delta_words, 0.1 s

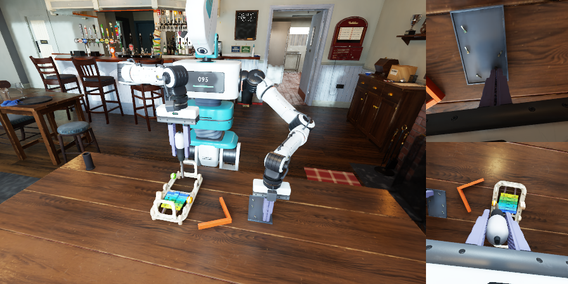R -110 353 625, 0 100 1, -98 0 21, 34. L 217 629 592, 0 100 0, 99 0 -16, 1. Base. Camera 644, 0 45 89, 100 -1 0

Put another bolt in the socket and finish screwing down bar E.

R up 1 close 10 L down 2 tipaway 0 close 1
